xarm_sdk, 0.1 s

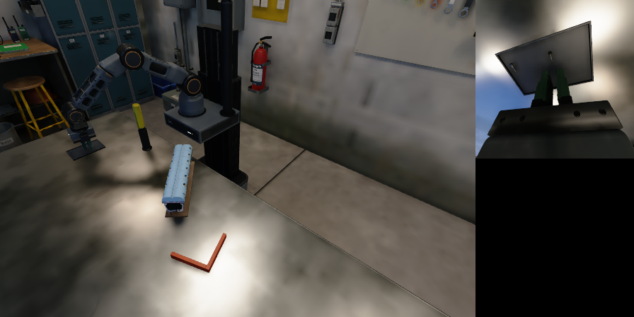R 591 -150 793, -1 -15 -99, -99 13 -1, 11. Base. Camera 835 1017 1476, -60 -51 -62, -66 75 2
arm.set_servo_cartesian([590.5, -150.0, 792.8, -179.7, -8.8, -97.5])
arm.set_gripper_position(99)
base.move(0.0, 0.0, 0.0)

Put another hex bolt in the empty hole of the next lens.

arm.set_servo_cartesian([592.2, -154.5, 792.7, -179.6, -8.3, -96.1])
base.move(-0.1, 0.0, 0.0)
